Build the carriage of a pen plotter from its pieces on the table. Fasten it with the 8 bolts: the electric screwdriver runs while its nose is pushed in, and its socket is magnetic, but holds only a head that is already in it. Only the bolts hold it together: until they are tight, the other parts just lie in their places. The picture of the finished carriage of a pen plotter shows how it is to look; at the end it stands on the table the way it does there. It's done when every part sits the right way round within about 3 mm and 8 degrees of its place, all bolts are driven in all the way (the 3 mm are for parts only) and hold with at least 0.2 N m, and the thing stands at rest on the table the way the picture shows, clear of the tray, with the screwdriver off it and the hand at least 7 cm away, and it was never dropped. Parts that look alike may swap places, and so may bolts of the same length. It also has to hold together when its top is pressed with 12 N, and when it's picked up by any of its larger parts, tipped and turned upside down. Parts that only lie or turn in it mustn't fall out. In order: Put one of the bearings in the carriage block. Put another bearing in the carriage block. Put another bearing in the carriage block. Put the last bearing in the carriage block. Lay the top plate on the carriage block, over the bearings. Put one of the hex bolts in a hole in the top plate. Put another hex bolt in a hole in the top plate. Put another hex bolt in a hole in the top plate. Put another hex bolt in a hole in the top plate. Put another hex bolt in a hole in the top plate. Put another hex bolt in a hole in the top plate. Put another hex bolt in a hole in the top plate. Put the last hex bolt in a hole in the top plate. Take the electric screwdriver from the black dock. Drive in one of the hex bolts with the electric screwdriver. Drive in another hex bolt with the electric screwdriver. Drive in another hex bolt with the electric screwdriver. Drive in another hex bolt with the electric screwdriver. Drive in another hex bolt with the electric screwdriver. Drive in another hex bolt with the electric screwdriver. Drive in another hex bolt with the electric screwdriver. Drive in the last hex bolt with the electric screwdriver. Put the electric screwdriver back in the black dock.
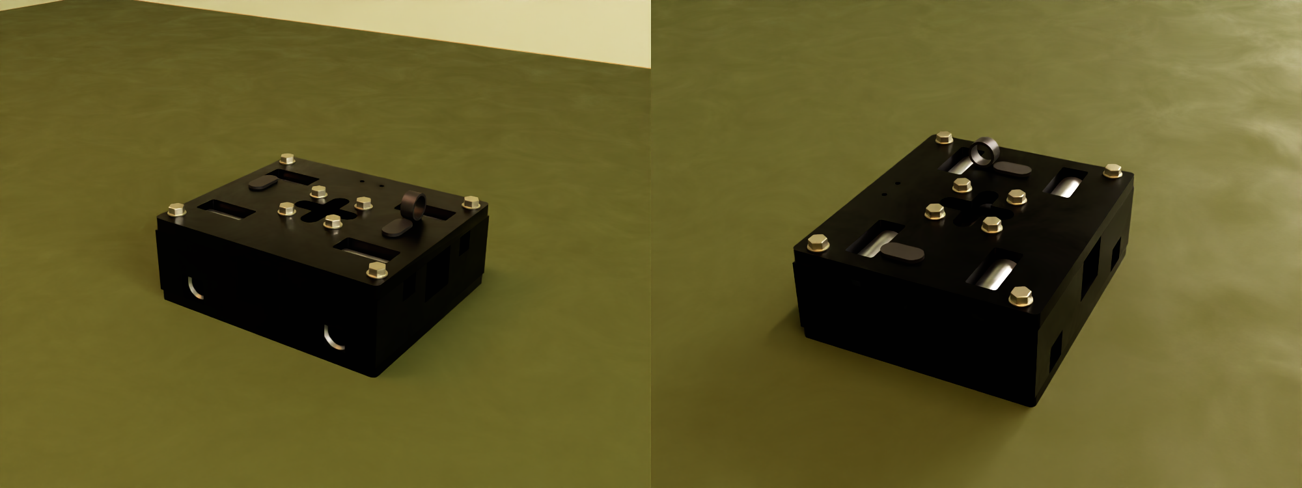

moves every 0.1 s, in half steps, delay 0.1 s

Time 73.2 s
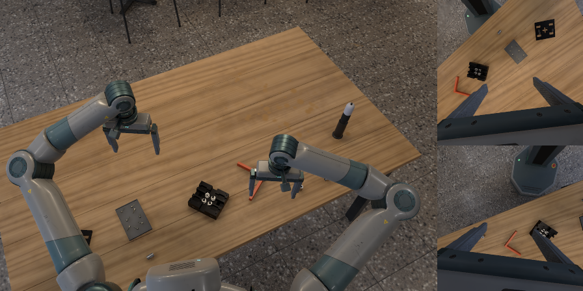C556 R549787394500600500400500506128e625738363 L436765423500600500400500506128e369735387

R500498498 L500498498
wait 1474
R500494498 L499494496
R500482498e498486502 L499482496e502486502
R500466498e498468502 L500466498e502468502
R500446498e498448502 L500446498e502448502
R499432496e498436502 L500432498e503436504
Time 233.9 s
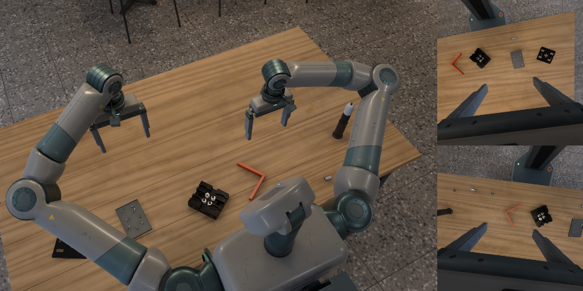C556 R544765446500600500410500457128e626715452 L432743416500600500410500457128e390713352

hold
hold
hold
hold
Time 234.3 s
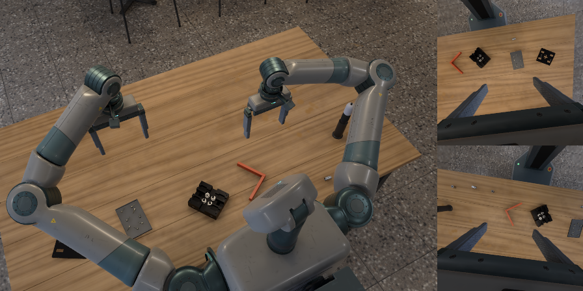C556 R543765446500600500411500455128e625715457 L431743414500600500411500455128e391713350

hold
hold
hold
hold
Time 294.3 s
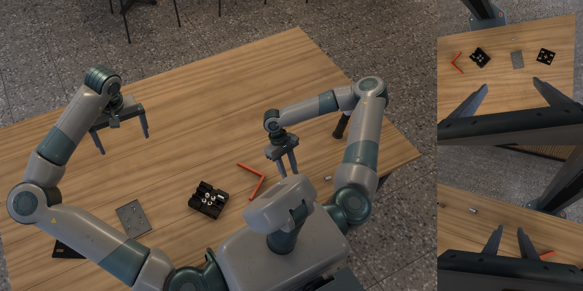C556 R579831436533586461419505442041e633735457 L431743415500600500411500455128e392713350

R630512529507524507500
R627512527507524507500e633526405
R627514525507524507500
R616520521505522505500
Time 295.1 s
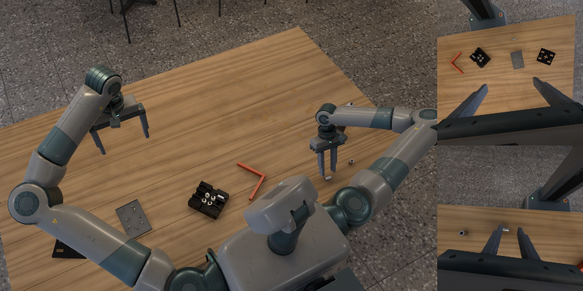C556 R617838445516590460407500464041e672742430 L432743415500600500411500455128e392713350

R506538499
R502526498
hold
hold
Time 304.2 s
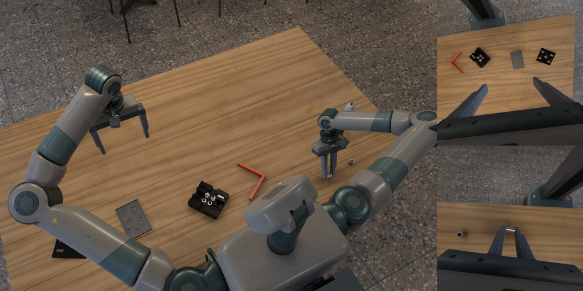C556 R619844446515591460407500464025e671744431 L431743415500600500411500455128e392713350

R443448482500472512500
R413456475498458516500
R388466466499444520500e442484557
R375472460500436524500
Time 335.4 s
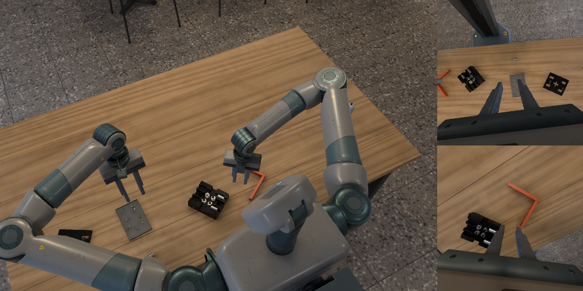C556 R527822429500600500599500483031e597731465 L436785389512598483414502449042e382726330

R607464577500466500500 L514620431487494492500
R607468579500464498500 L518618433487494492500
R607470579502464498500 L518620433487494492500
R607470579502464498500 L516622433487494492500
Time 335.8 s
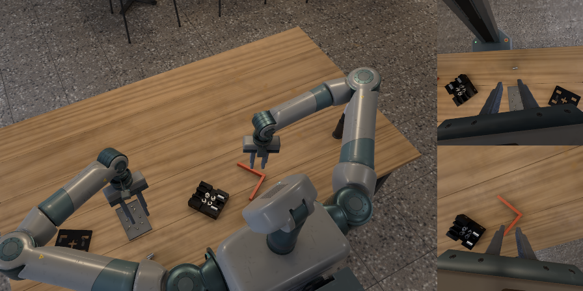C556 R544817441500600500600500503031e621727461 L438805378518595476416502445042e379736324

R604470575502466500500 L513622435487496494500e496558476
R599472568500468500500e605500448 L512620433487496494500
R586476558500472500500 L513614439489496494500
R565480545500478498500 L511604450491496495500
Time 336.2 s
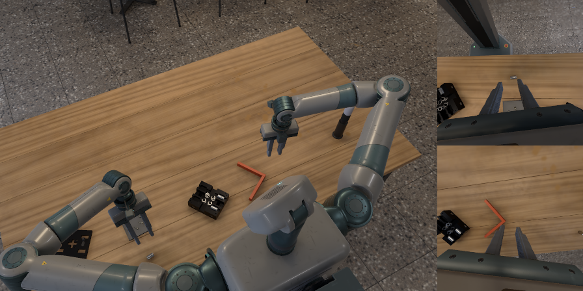C556 R560812454500600500598500521031e642728453 L440825368522592469418501443042e379746319

R543486530502486498500 L505594463493496497500
L501580478
L500564488
L501546492
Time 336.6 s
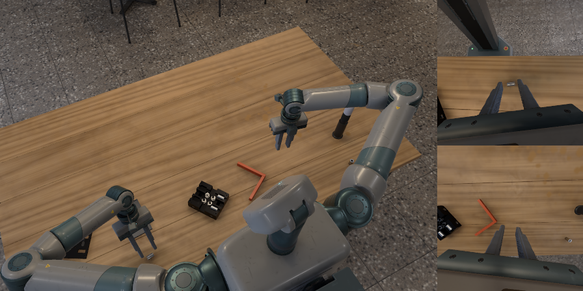C556 R567810459500600500596500529031e650727448 L441840362525591466419500442042e379753318

R502498498500500500500 L501530496
hold
hold
hold
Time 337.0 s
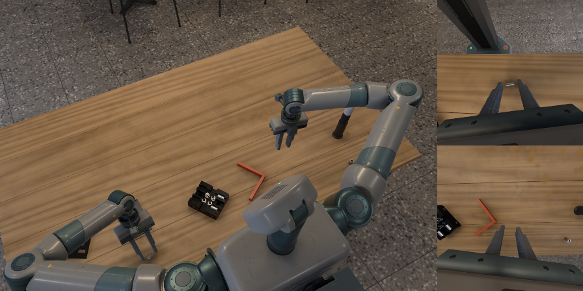C556 R567810459500600500596500529031e650727448 L441845361525591466419500442042e380756318

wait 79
L502502500
L502506500
L502512500
L502518500500500498500
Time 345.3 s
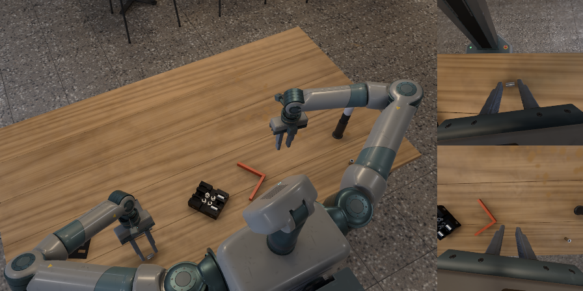C556 R567810459500600500596500529031e650727448 L441846362524591466419500442042e380757318

L502518498
L502514498
L502508498
hold
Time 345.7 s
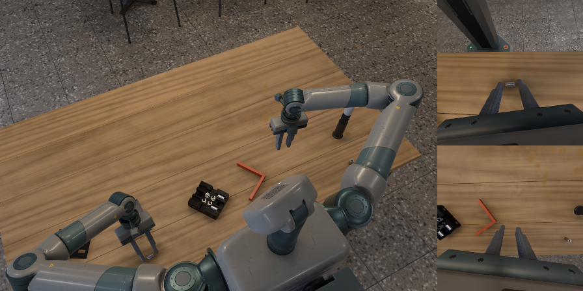C556 R567810459500600500596500529031e650727448 L441849362525590466419500441042e380758318

hold
L500500498500500500460
L500498498500500500460
L500498498500500500470
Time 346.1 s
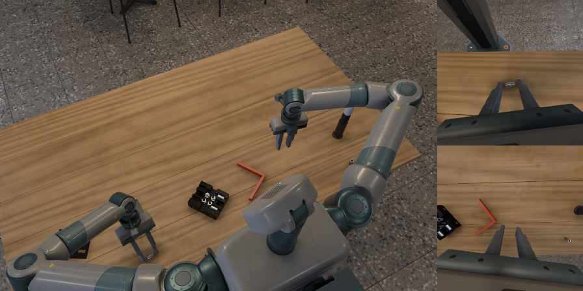C556 R567810459500600500596500529031e650727448 L441849362525590466419501442030e380758319

hold
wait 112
L500494500
L500484500
L500468500
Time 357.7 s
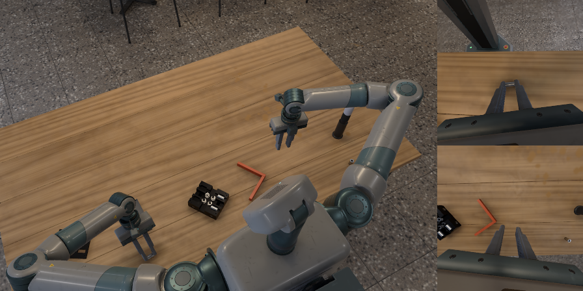C556 R567810459500600500596500529031e650727448 L441849362525590466419500442025e380758318

L500450500
L507438509502506500500
L518434524506514497500e500472526
L535440547513526494500
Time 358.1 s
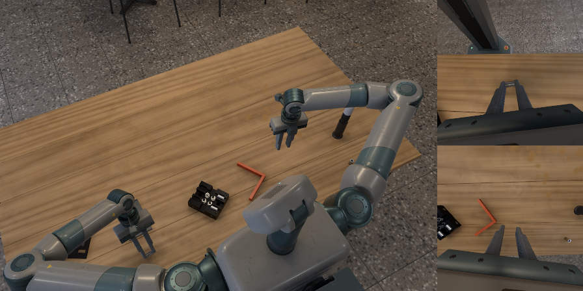C556 R567810459500600500596500529031e650727448 L441843362525591466419501442025e379756318

L553450571519538491500
L568460589525548488500
L578466602528554488500e527494613
Re496498501 L583472609530558487500
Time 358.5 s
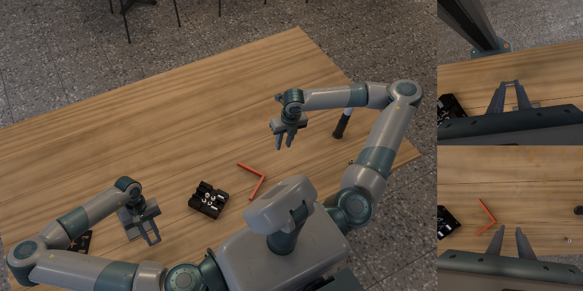C556 R567810459500600500596500529031e650727448 L448834372523593470410509458025e381753328

L585476611531560489500
L588484612531562491500
L588496612531564491500
L588504614531566493500
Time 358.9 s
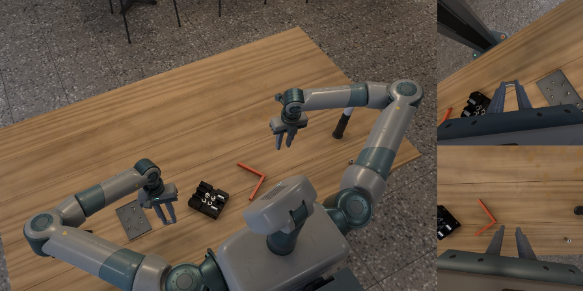C556 R567810459500600500596500529031e650727448 L461830390520595478402519492025e387752347

L588508614530566496500
L580514603528558496500
L570520587524550498500e561512582
L549526559518534499500
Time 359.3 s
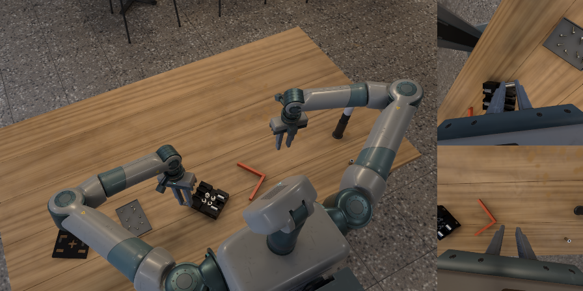C556 R567810459500600500596500529031e650727448 L475831409516598486407520531025e398755366

L529530534512522500500
L513526516506510499500
L503520506
L500512502
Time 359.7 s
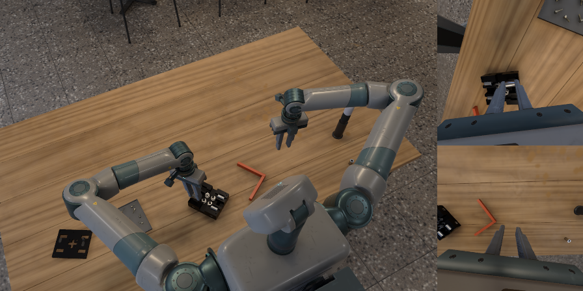C556 R567810459500600500596500529031e650727448 L482836417515599491413517546025e404757373

hold
L500502498
hold
L499500496
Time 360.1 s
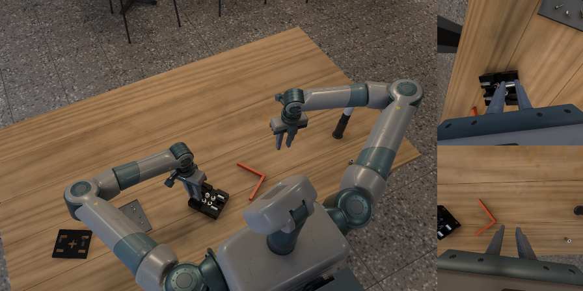C556 R567810459500600500596500529031e650727448 L482838417515598492413517547025e404758373

hold
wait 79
L500502498
L499508496
L499510496
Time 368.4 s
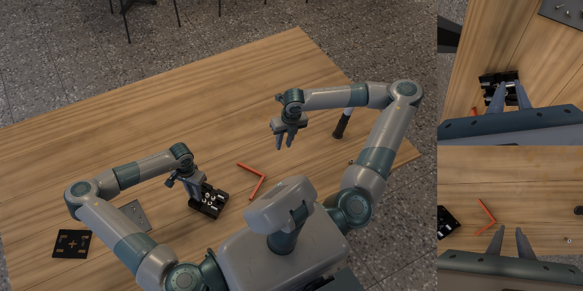C556 R567810459500600500596500529031e650727448 L482838417515598492413517547025e404758373

L499510496
L500506498
L498502500
L498500500503502504500
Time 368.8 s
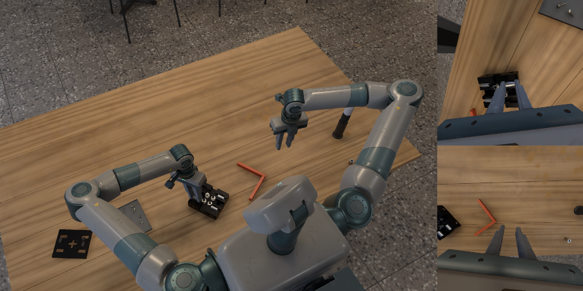C556 R567810459500600500596500529031e650727448 L482840417515598491413517547025e404759373

L498500500505500509500
L498500498508500515500
L498500498511500519500
L498502498511500519500
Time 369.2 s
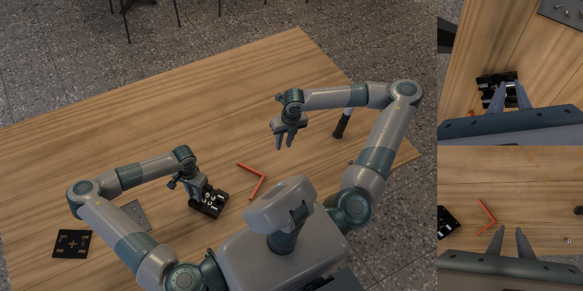C556 R567810459500600500596500529031e650727448 L482840417510599494413512547025e405759374

L498502498511500519500
L498504498
L497506496
L497506496
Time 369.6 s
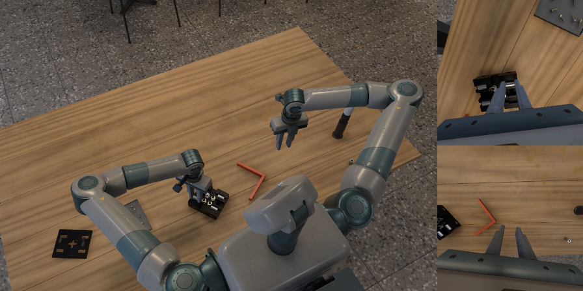C556 R567810459500600500596500529031e650727448 L482841417501600499412501548025e408757378

hold
L500502498
hold
hold
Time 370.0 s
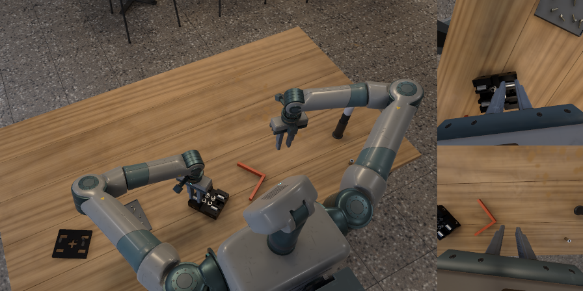C556 R567810459500600500596500529031e650727448 L482842417501600500412501548025e408758378

hold
hold
hold
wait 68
L497498496500500502515
